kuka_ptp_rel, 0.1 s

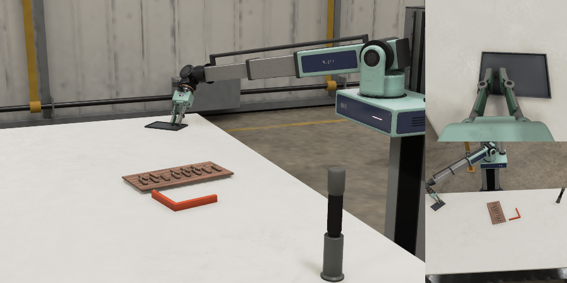R joints 58 80 202 202 42 -96 70, 598 -601 22, 45 54 -71, 76 -64 0, 12. Torso joints 600. Base. Camera 1271 1816 601, -31 -91 -26, -95 33 -1

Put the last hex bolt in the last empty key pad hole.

PTP_REL {A1 0.47, A2 -0.58, A3 2.6, A4 2.6, A5 2.53, A6 -1.10, A7 -0.28}
